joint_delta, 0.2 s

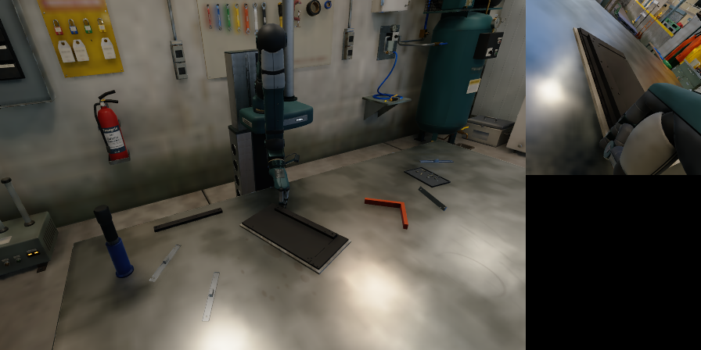R joints 22 50 139 -54 0, 444 -136 13, 13 -5 -99, 92 -37 14, 0, tips 21 44 80, 17 48 125, 6 43 74. Torso joints 645. Base. Camera 1212 -543 600, -81 35 -47, 42 91 -5

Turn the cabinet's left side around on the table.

R509503492505499500t500500500i498507502m500500499 B500500500
